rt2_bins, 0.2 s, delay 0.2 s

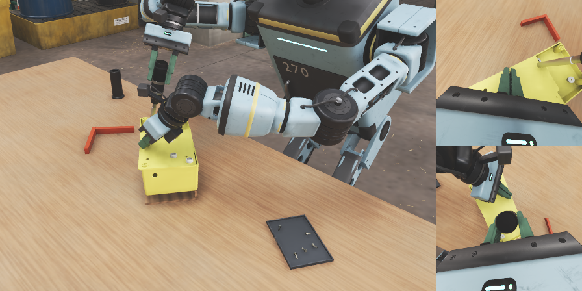R 561 -146 264, 46 15 -87, 65 -73 22, 32. L 644 -110 127, 17 -64 -75, -97 -26 -1, 2. Base. Camera 1160 668 656, -61 -61 -51, -71 70 0

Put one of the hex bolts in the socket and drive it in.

0 128 128 128 128 128 128 255 128 128 128 128 128 128 241 128 128 128
